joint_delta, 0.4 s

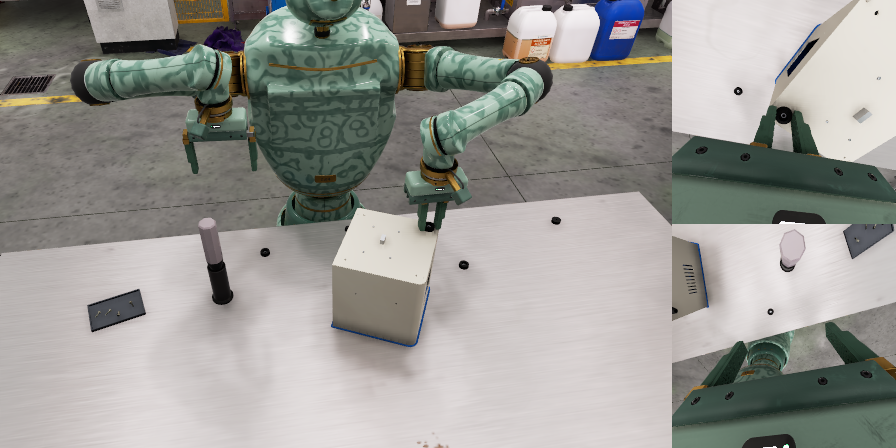R joints 126 53 -85 120 -113 128 -156, 416 -223 1049, 0 0 -100, 0 -100 0, 110. L joints 122 38 -103 96 -109 106 26, 536 191 966, 0 0 -100, 7 -100 0, 22. Torso joints 225. Base. Camera 1318 -65 1667, -75 6 -66, 8 100 0

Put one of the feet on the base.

L500501501501501500500514 B500500500
